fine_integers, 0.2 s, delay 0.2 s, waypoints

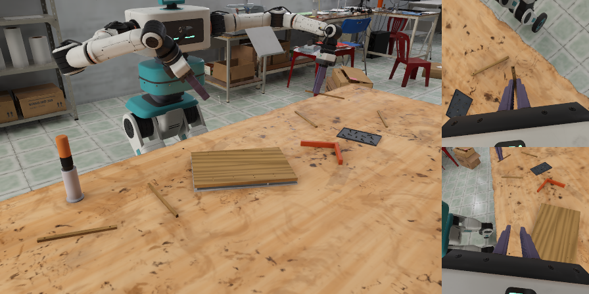R 482 -159 219, 1 62 -78, 93 -29 -22, 26. L 470 486 92, -1 -26 -97, -78 61 -16, 8. Base. Camera 1366 -812 580, -69 57 -45, 64 77 0
48185,-15865,21921,-21055,-14247,-5144,2643,47033,48575,9159,12920,-27097,3513,803,0,0,0

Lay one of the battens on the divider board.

50116,-9276,21858,-16073,-14310,-9011,2643,47699,38678,12466,13518,-23941,7286,0,0,0,0
